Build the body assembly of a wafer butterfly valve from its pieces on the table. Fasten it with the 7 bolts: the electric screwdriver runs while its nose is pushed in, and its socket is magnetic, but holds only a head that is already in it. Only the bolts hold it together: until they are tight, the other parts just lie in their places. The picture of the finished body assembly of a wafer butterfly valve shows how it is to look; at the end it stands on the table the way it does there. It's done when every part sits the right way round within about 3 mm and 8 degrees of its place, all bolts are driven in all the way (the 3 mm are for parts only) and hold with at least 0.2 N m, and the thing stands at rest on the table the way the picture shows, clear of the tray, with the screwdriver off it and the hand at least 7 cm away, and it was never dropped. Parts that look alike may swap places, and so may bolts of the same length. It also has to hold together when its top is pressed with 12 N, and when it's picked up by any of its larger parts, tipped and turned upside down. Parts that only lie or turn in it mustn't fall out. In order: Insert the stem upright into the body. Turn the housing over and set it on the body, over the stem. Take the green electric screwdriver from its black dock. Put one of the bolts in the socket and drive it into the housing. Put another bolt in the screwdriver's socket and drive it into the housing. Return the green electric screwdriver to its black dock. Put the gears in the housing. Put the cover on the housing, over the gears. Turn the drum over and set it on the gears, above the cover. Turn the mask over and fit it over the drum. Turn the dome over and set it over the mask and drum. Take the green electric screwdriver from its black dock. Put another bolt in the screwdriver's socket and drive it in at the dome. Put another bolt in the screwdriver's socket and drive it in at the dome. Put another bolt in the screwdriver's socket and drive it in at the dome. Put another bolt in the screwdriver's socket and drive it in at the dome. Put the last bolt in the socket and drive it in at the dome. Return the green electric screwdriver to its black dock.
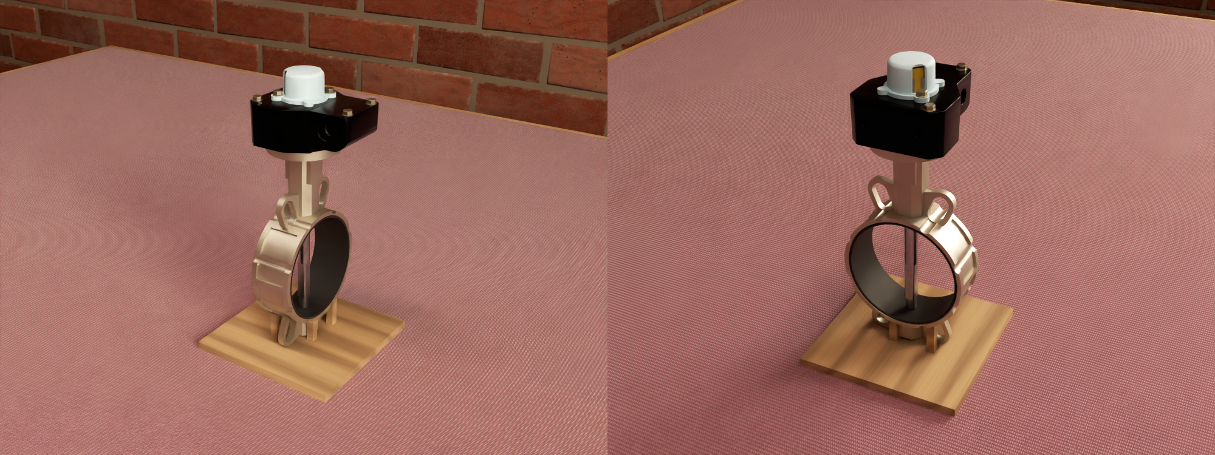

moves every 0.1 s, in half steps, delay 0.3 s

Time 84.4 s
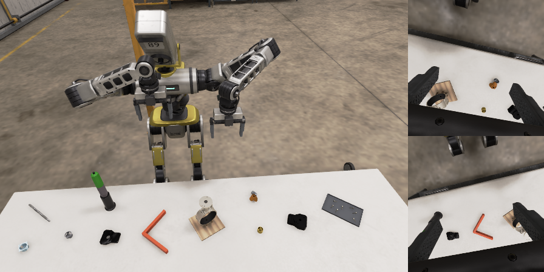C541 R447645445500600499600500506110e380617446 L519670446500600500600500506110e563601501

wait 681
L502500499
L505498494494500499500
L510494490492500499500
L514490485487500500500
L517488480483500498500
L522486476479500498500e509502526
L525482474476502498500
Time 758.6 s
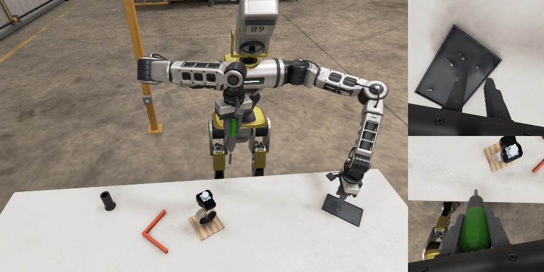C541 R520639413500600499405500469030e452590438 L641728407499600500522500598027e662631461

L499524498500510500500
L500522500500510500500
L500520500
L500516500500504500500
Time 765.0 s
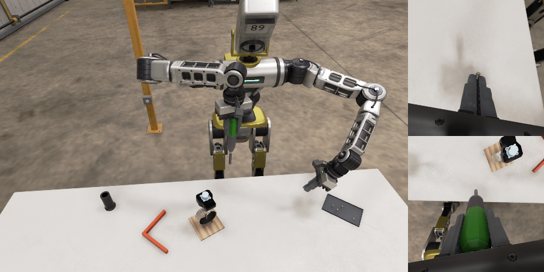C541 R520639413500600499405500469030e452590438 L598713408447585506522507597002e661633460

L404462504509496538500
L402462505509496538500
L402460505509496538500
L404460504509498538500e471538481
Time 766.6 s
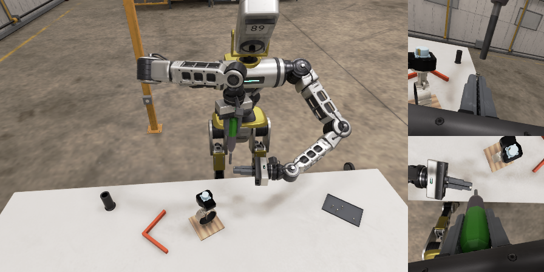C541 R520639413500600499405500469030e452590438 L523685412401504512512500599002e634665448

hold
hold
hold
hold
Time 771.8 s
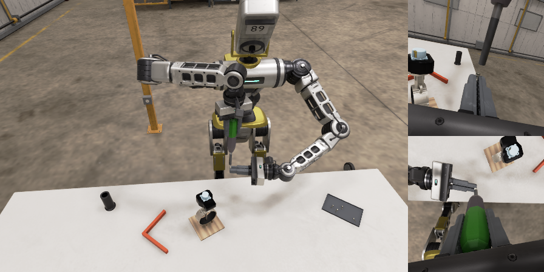C541 R520640413500600499405500469030e452590438 L520685412401504512512500599002e632665446

R500508500
R500506500
R500508500
R500510500
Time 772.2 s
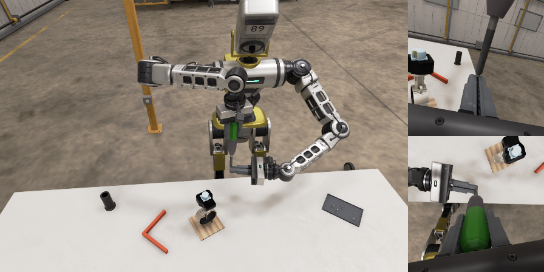C541 R521643413500600499405500469030e453591437 L520685412401504512512500599002e632665446

R498510501
R498510501
hold
R501508502
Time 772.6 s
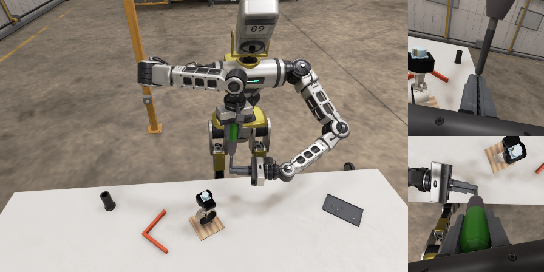C541 R521644413500600499405500469030e452592436 L520686412401505511511500599002e632665446

hold
hold
R500500500
R500498500
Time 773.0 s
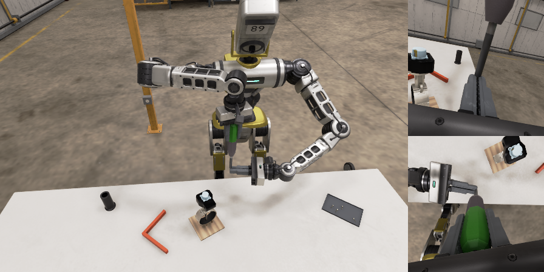C541 R521645413500600499405500469030e452592436 L520686412401505512512500599002e632665446

R500496500
R501496502
R501496502
hold
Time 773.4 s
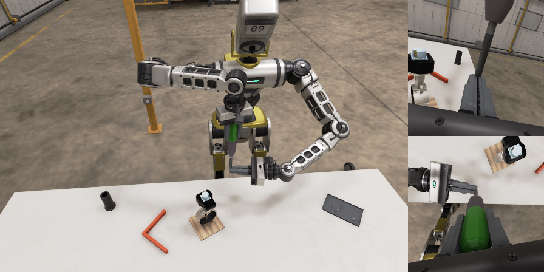C541 R521644413500600499405500469030e452592436 L520685412401504512512500599001e632665446

hold
hold
hold
hold
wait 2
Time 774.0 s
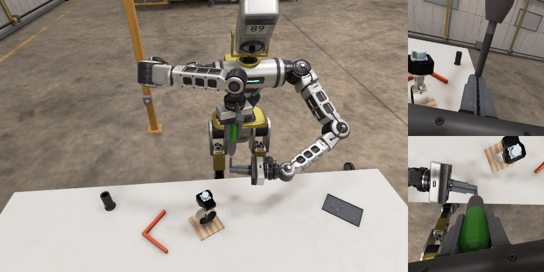C541 R521644413500600499405499469030e453592436 L520685412401504512512500599001e632665446

hold
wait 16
L500500500500500500514
L500502500500500500508
hold
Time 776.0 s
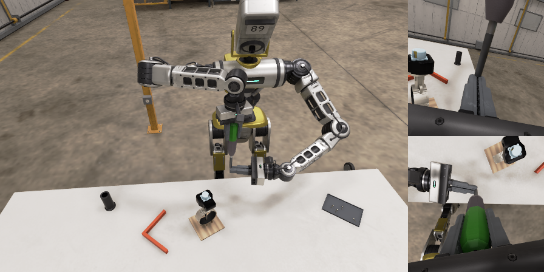C541 R521644413500600499405499469030e453592436 L520685412401504512512500599001e632665446

hold
L500498500500500500507
hold
R500494500
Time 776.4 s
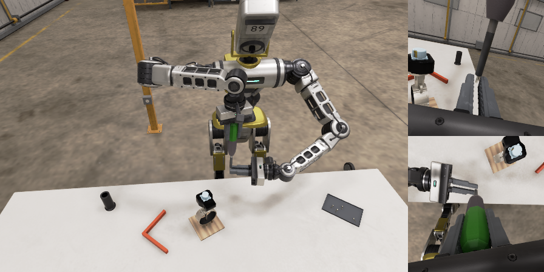C541 R521644413500600499405500469030e452592436 L520686412401504511511500599009e632665446

R500490500
R500484500
R500480500
R500478500
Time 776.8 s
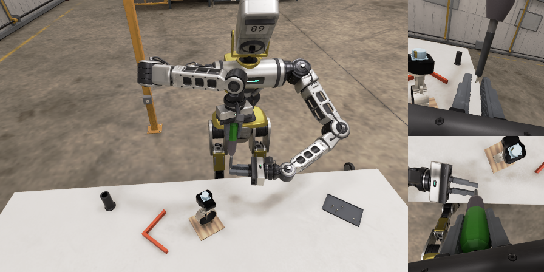C541 R521643413500600499405500469030e453592437 L520685412401504512512500599016e632665446

R500484500
hold
hold
hold
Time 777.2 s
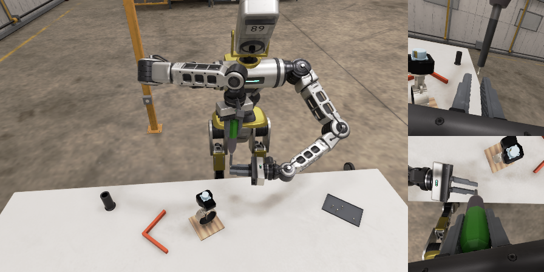C541 R521639413500600499405500469030e453590437 L520685412401504511511500599016e632665446

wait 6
R500496500
hold
hold
hold
hold
hold
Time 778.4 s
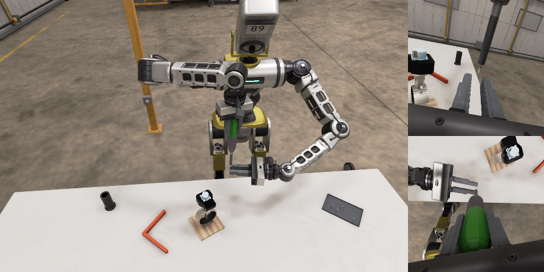C541 R521639413500600499405500469030e453590437 L520685412401504511511500599016e632665446

hold
hold
hold
hold
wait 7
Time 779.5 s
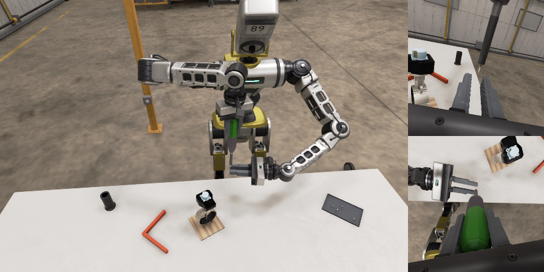C541 R521639413500600499405500469030e453590437 L520685412401504511511500599016e632665446

hold
hold
hold
hold
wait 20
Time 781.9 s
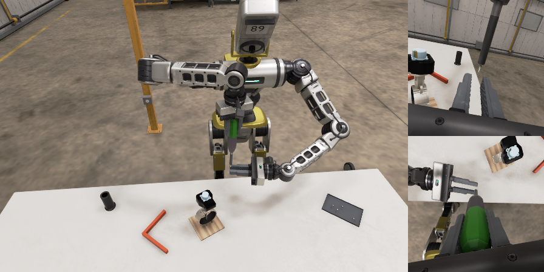C541 R521639413500600499405500469030e453590437 L520685412401504511511500599016e632665446

hold
hold
hold
hold
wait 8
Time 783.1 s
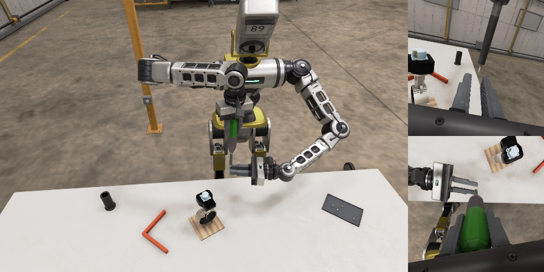C541 R521639413500600499405500469030e453590437 L520685412401504511511500599016e632665446

hold
hold
hold
hold
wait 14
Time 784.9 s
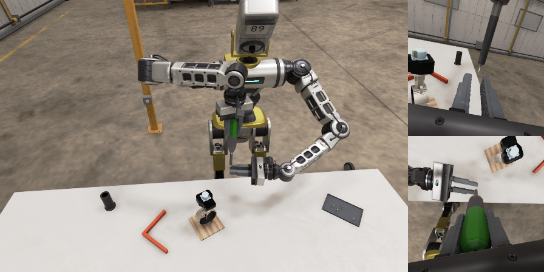C541 R521639413500600499405500469030e453590437 L520685412401504511511500599016e632665446

hold
hold
hold
hold
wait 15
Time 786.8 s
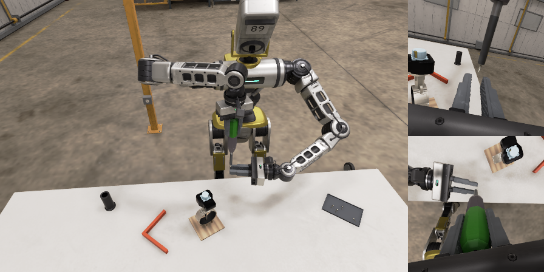C541 R521639413500600499405500469030e453590437 L520685412401504511511500599016e632665446

hold
hold
hold
hold
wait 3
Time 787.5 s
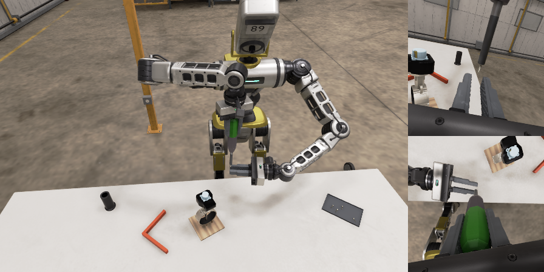C541 R521639413500600499405500469030e453590437 L520685412401504511511500599016e632665446

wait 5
R496498491500504500500 L507500500
R486498468500510500500 L524500499
R477496445500514500500 L542504496502500499500
R469494428500520500500e504504495 L560512493506500495500
R462494416500524500500 L571520492511500494500
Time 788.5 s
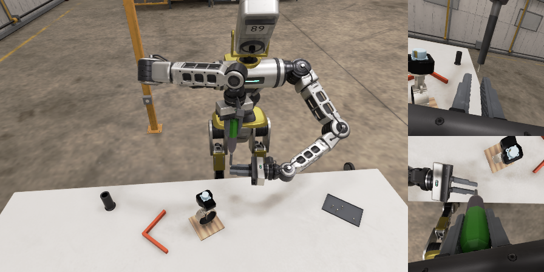C541 R520639412500600499405500470030e453590437 L520685412401504511512500599016e632665446

R459494411500524500500 L580530490514500492500
R460498413498524501500 L583538491520498490504
R465500419498522501500 L583538491528498487500
R471504434498516501500 L576536491532496483497
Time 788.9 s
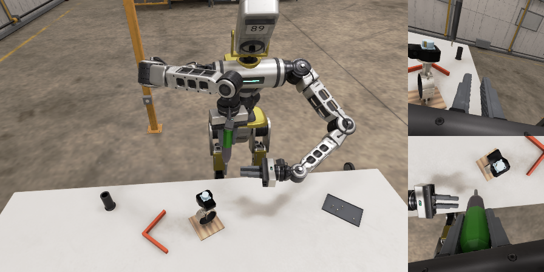C541 R514638397500600500401500484030e453592436 L533688411401506512511495599016e639663450

R479512455498512501500 L566530491539494479500
R488518474500508500500 L555524494545490474500e525458497
R496518488 L548518494551488472500
R500514497 L544516495553486471500
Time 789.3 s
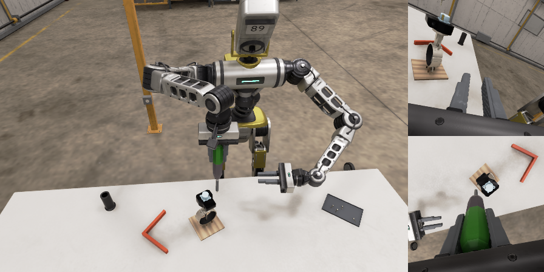C541 R506639380500600500400500500030e458595432 L550696409402513511508475597017e646660454

L542518496555482469500
L542516496553478471505
L542516493553476471500
L541518495552474469500
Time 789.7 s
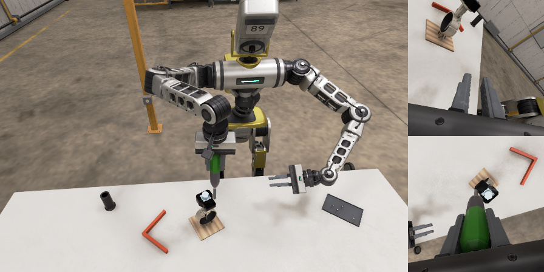C541 R504643376499600500400499503030e459597431 L562701407405529511491441580017e651650453

R500498500 L542518493550472470500
L544516495549470471500e504456492
L544514495547468470500
L542514496546466471503
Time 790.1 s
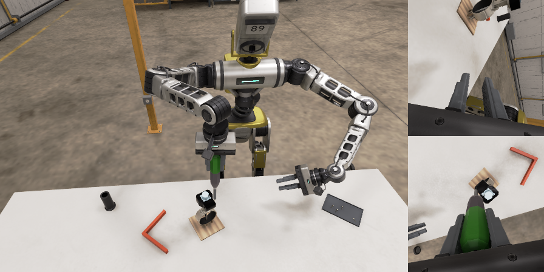C541 R504643376499600500400499503030e459597431 L571704406412546510464420547022e654642452

L542516496544462472500
L544516495543460471500
L544514495541460472497e503478500
Re500494503 L544514495540458473500e509492508
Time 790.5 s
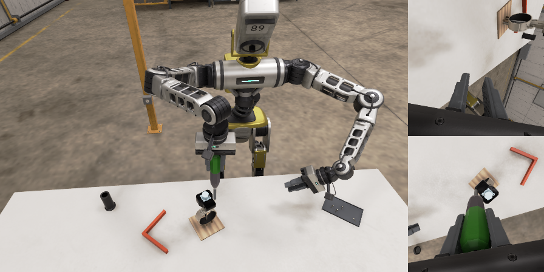C541 R504643376500600500400500503030e458597431 L580708405421561509440420505023e655633451

L546514495539454471500e508496511
L546514495536452471500e505492506
Re501506502 L545516497533452473500e506494505
L544514495530450473500e506498505
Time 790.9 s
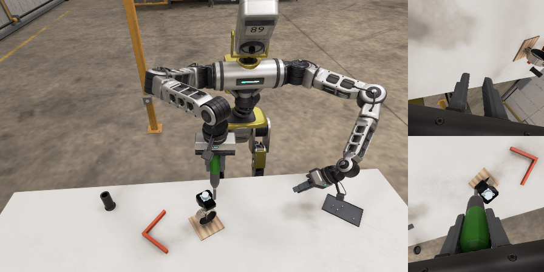C541 R504643376500600500400500503030e459597431 L590711404433574507430440462022e656628451

L544514495530448473504e505498506
L545512494527446473500e501494502
L546514495525446474500e501494502
L545514494521444475500e502498503
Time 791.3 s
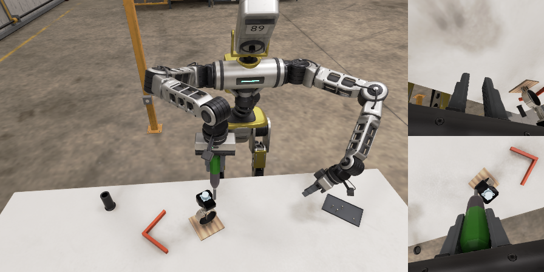C541 R504644376500600500400500503030e459597431 L600715403447585505441468426022e657627453

Re498494501 L545514494518442474500e504500505
L546512495517442475500e502500503
L548514497514442475500e501504502
L546514495511442474500
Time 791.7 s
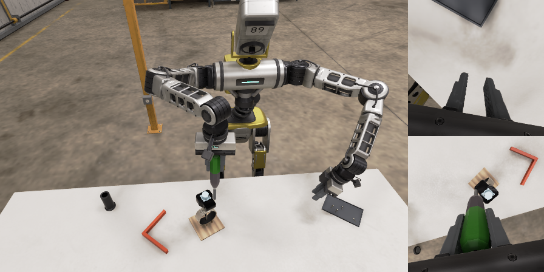C541 R504643376500600500400500503030e459597431 L611718402465594503479495402026e658627454

L545510494509440476500e499500498
Re497494500 L544512495508442477500e500508500
L541514495503446478500
L535518497501454482500
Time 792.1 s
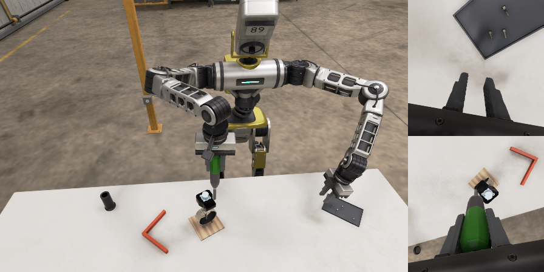C541 R504643376499600500400499503030e459597431 L620721401480598501517505402026e658627454

R498502501500500500500 L524522499500466487500
R500498500 L517520500498478491500e499514498
L509520498499490496500
L503516500
